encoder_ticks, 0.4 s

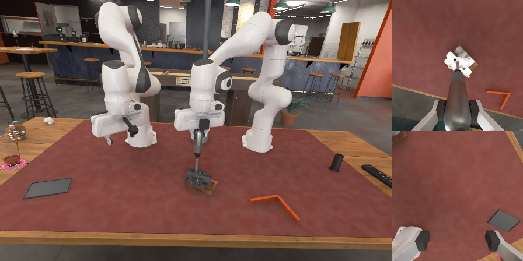R joints 38 -23 -38 157 -20 44 -28, 440 -343 221, 0 0 -100, 71 -71 0, 80. L joints 55 6 -8 126 1 49 -113, 429 -40 243, 0 1 -100, -34 94 1, 31. Camera 1167 -93 597, -91 5 -41, 3 100 6
2478,1782,1620,3833,1816,2547,1734,80,2677,2112,1957,3477,2060,2605,759,31

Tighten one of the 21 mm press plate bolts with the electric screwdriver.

2478,1782,1620,3833,1816,2547,1734,80,2677,2114,1958,3480,2060,2598,761,0
